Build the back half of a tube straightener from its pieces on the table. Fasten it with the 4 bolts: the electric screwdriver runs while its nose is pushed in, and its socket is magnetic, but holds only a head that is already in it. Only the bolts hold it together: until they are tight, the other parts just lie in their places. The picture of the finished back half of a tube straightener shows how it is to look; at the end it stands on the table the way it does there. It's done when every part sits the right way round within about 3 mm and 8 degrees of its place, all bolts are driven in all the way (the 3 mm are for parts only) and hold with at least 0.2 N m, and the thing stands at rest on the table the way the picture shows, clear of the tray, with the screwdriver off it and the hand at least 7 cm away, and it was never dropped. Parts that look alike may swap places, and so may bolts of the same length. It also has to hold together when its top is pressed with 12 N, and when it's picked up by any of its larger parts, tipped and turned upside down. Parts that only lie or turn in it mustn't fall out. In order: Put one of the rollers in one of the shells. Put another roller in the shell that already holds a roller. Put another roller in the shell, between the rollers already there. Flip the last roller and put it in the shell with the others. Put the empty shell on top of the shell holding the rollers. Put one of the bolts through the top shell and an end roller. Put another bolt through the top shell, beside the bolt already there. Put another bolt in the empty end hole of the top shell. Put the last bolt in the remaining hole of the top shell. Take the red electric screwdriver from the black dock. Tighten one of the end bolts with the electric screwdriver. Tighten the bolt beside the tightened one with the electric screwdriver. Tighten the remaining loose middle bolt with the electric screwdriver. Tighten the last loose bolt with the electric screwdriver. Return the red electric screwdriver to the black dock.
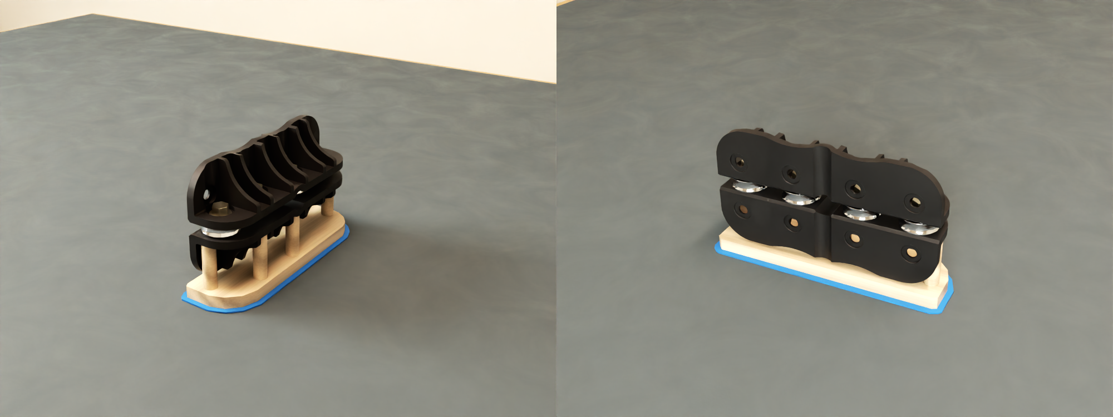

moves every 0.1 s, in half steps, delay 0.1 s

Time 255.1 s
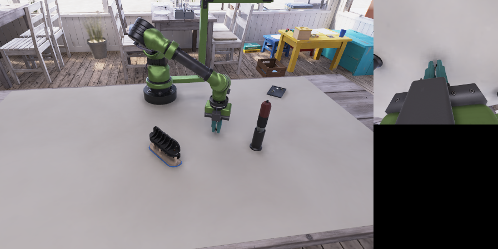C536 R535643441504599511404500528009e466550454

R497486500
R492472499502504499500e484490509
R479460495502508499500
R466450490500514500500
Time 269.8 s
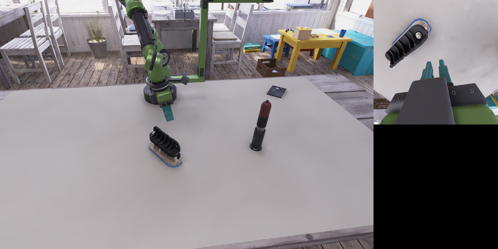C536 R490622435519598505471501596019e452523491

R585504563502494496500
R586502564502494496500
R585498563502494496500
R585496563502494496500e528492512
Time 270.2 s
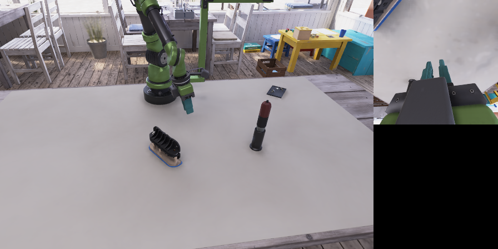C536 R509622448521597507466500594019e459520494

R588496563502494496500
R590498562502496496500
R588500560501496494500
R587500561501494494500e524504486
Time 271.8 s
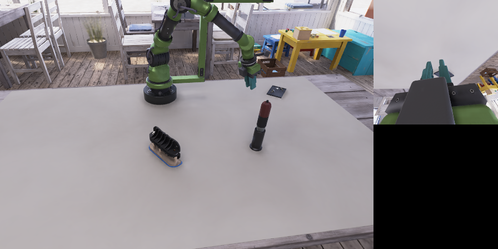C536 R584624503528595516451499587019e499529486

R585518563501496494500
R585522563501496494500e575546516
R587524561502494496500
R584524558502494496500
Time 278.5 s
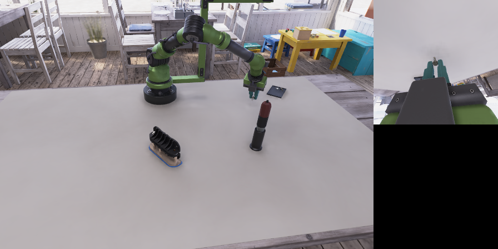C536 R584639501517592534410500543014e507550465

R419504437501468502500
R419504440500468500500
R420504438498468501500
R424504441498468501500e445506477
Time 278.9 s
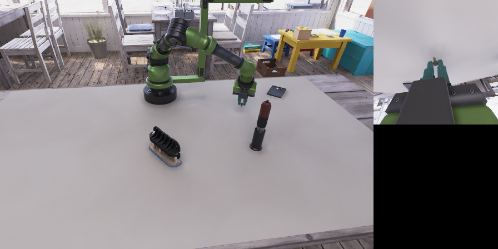C536 R569640489510592537403501524014e496551459

R429504444501472502500
R440504452501476502500
R451508461500480503500
R466514472498488501500
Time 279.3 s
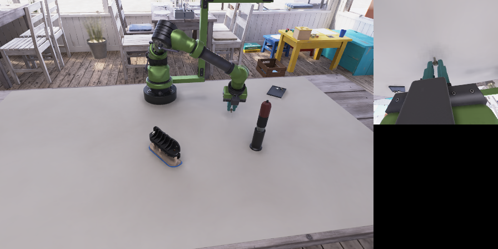C536 R553641477501592539400500503014e484551455

R481516484500494500500
R491514494
R496512498
R500510500
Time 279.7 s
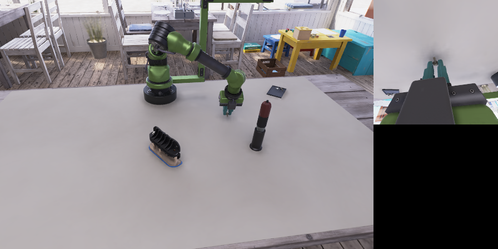C536 R551644475500592539400500500014e483552454

R502508499500500500514
R502504499500500500505
hold
hold
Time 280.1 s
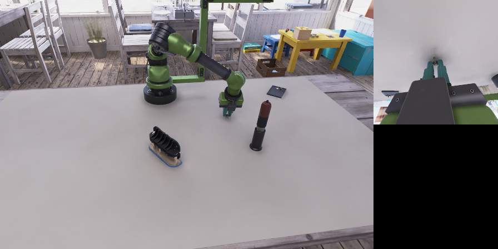C536 R551645475500592539400500500019e483553453

hold
R500500503490500500500
R499502506477500499500
R499504506467500501500e517458535
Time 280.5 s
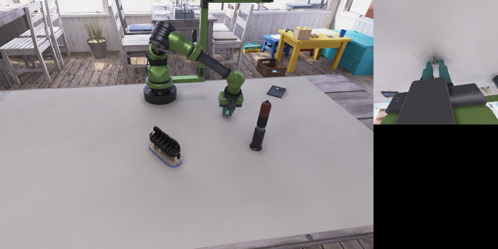C536 R551645475500594534400500500019e484552454

R501504504464500501500
R501502504463500499500
R499502506466500500500
R498500504476500500500
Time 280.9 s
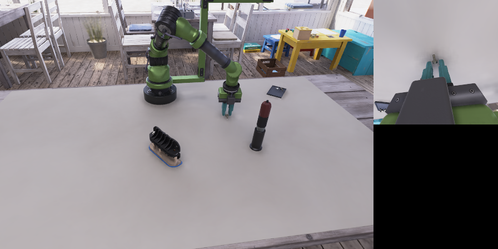C536 R551646477500600505400500500019e490540465

R498500501488500501500
R500500500
hold
hold
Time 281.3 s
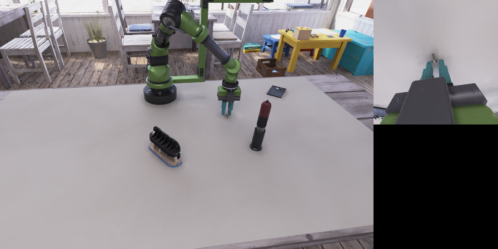C536 R550646477500600500400500500019e492538468

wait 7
R503500500
R503500500500500500482
hold
hold
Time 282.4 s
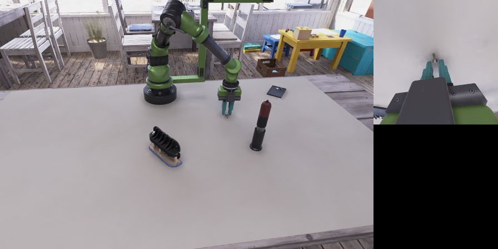C536 R551646477500600500400500500018e492539468

hold
hold
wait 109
R500498500
R500488500
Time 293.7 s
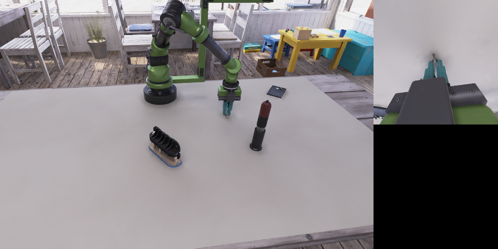C536 R551646477500600500400500500011e492539468

R498478501
R489474495506494501500
R475476488514486502500
R457482481524478503500
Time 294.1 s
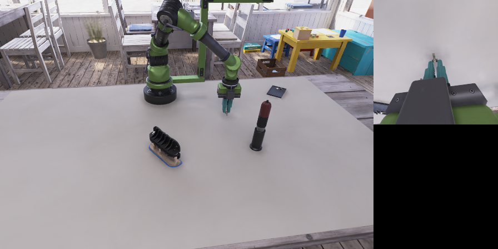C536 R548641476499600505400499496011e487537468

R444490476531472505500e436528457
R431496470536468506500
R424498468538464510500
R420496466539462514500
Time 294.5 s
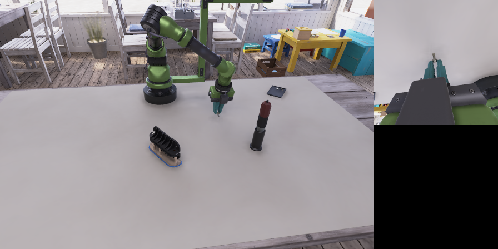C536 R534639470491595528404499473011e474544459

R419494468540462516500
R419494468539462517500e493534476
R419494464535462519500
R420494463532462524500
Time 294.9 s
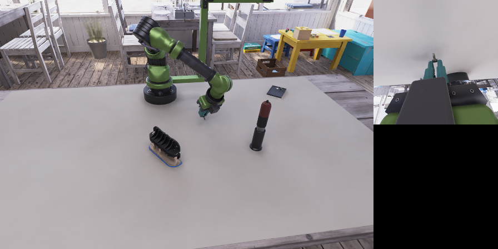C536 R519638464473584547413500451011e471549455

R422494462530462525500
R423494463528462527500
R424492461527464528500e539518493
R427492458523464530500
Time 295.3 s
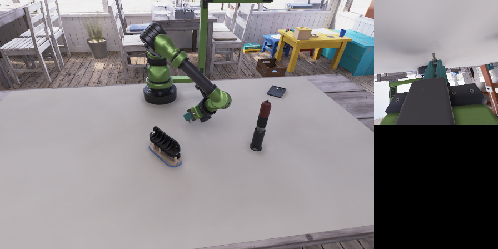C536 R503637456446565553429500429011e476553453

R429492457522464531500
R433492459521466530500
R436494461518468529500
R444498466514472527500
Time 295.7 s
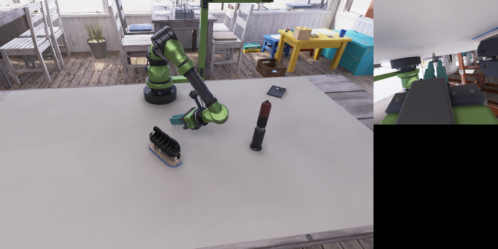C536 R486635446421540545450500413011e488557452

R453504472510476522500
R470512482506484513500
R486518490505492507500
R495514496e499516491
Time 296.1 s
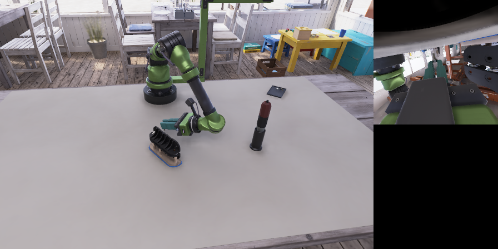C536 R480637443412529538461500408011e492559452

hold
hold
hold
hold
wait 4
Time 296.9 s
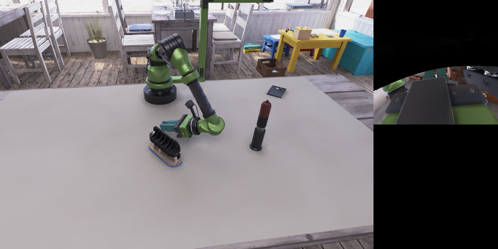C536 R479638442412528537461500408011e492561451

R500502500
R500506500
R500508500
R500506500
R502504499
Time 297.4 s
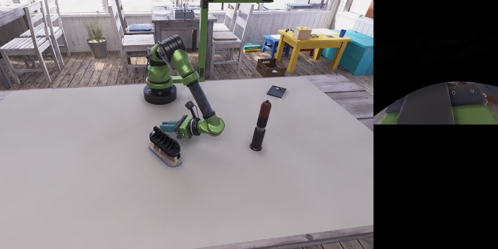C536 R479639442412528537461500408011e492562451

R502504499
hold
R498502501
hold
R500500500
hold
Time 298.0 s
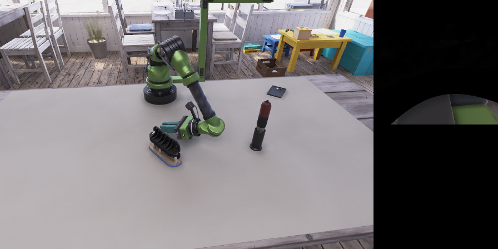C536 R479640442412528537461500408011e492563451

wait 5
R498500501500500500514
R498500501500500500509
hold
hold
hold
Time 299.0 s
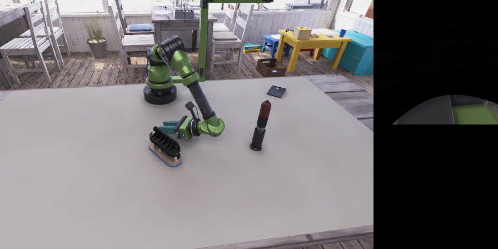C536 R479640442412528537461500408025e492562451

hold
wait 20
R500496500499500498500
R500486500498502497500
R500482500495504493500
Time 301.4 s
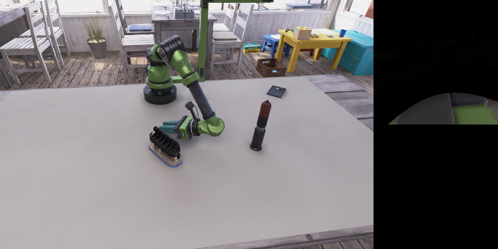C536 R479639442412529537461500408020e491561451

R500486500494506487500
R503494500490510478500
R504500499485514471500
R503504500482516467500
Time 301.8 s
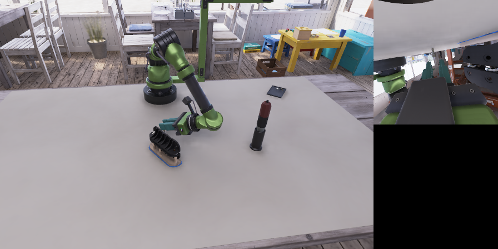C536 R480637442419542540456499410020e482555452

R502506499480518465500
R503506498479518463500
R506506498476518463500e416474520
R506506498475520464500
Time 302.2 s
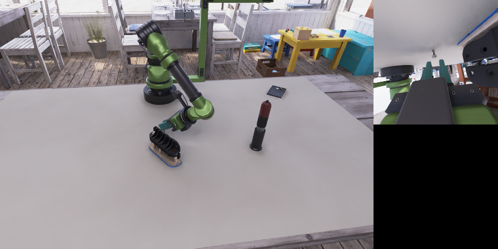C536 R480638442435564541446499416020e471550454

R505506497473520465500
R505504494473518465500
R505504494472518466500
R505504494470518467500
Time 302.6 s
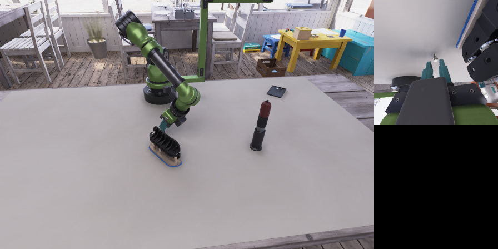C536 R481639441460585534434499424020e454545460

R505502494469518470500
R504500492472516473500
R504500492477514477500e454490539
R504500495483512483500
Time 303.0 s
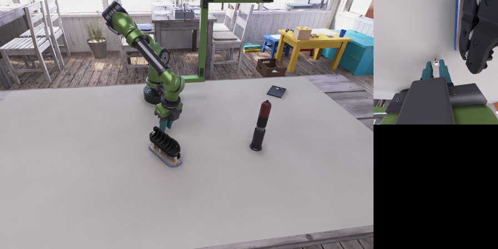C536 R482639440486598515424499435020e440539472

R502500496486508488500
R502500499491504491500
hold
R500500500
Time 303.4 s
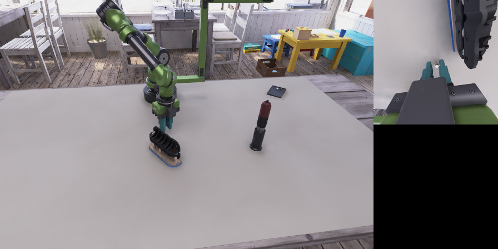C536 R483639439495600507421500439020e436538476

hold
hold
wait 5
R500504500
R500510500
